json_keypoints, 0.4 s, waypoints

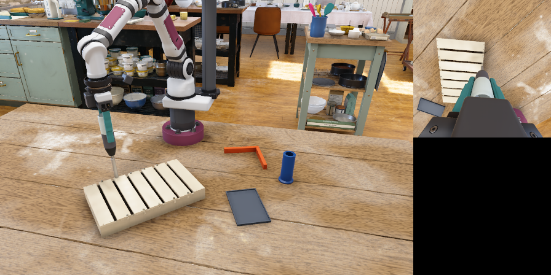R 387 -102 951, -1 1 -100, -72 -69 0, 35. Camera 1113 360 1376, -86 -20 -47, -23 97 0
{"arm": {"points": [388.7, -103.1, 1071.5, 407.2, -82.8, 951.5, 367.5, -120.6, 951.5]}}

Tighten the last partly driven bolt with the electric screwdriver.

{"arm": {"points": [417.5, -133.3, 1068.4, 412.0, -112.6, 949.8, 396.8, -127.1, 949.9]}}
